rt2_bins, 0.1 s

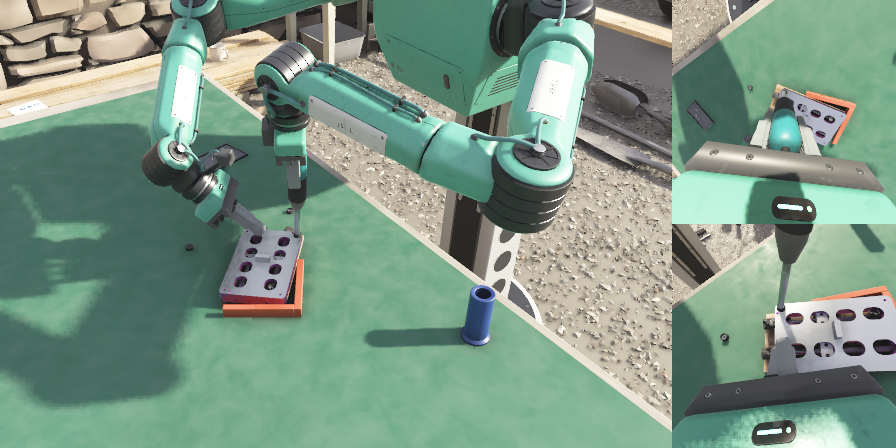R 543 14 806, -58 43 -69, 59 81 1, 0. L 506 96 958, -15 -21 -97, 53 81 -26, 33. Base. Camera 975 887 1527, -46 -66 -59, -82 57 0

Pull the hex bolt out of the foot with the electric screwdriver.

0 128 128 128 128 128 128 254 128 128 128 128 128 128 201 128 128 128
